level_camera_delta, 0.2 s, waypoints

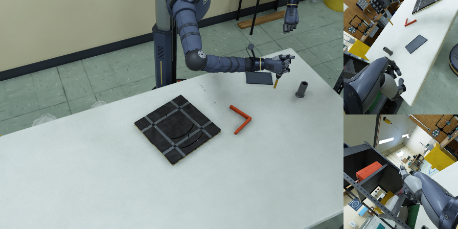R 568 1049 1234, 90 -14 42, 38 -21 -90, 0, tips 54 100 78, 22 35 62, 6 31 59, -11 27 54, -27 39 71. L 654 1211 1643, 0 100 0, 15 0 99, 1, tips 18 -35 106, 18 -59 108, 6 -44 74, -10 -40 66, -21 -39 59. Base. Camera 1369, 0 77 64, 100 0 0

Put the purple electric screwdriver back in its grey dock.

R541501519500492501500t501500501i500501499m500502500r500502498l500501497 L499499501500500500499t500500500i500500500m500500500r500500499l500500500 B500500500
